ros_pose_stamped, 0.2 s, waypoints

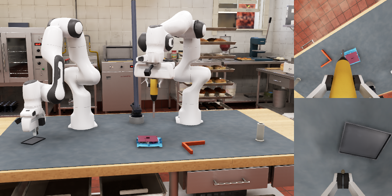R 367 -598 69, 0 3 -100, -96 28 1, 2. L 589 15 356, 5 -3 -100, -50 -87 0, 37. Camera 2123 -259 612, -97 15 -20, 15 99 0
right_pose: {position: {x: 0.3667, y: -0.5980, z: 0.0686}, orientation: {x: -0.598, y: 0.801, z: 0.015, w: 0.008}}
right_gripper: {position: 0.0016}
left_pose: {position: {x: 0.5886, y: 0.0146, z: 0.3564}, orientation: {x: 0.965, y: -0.259, z: 0.026, w: 0.008}}
left_gripper: {position: 0.0367}

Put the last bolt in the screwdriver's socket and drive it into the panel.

right_pose: {position: {x: 0.3835, y: -0.5755, z: 0.0836}, orientation: {x: -0.658, y: 0.751, z: 0.044, w: 0.030}}
right_gripper: {position: 0.0000}
left_pose: {position: {x: 0.5884, y: 0.0143, z: 0.3574}, orientation: {x: 0.965, y: -0.259, z: 0.026, w: 0.008}}
left_gripper: {position: 0.0267}
